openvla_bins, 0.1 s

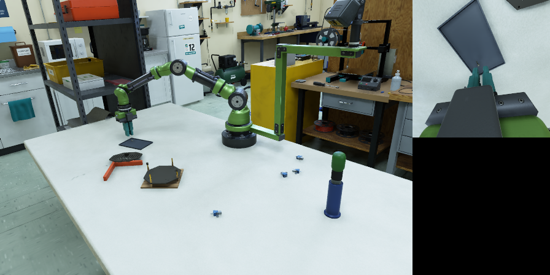R -397 -23 1528, 6 92 38, -75 30 -59, 11. Camera 590, -6 -92 -38

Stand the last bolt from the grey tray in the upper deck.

128 131 132 127 114 122 29
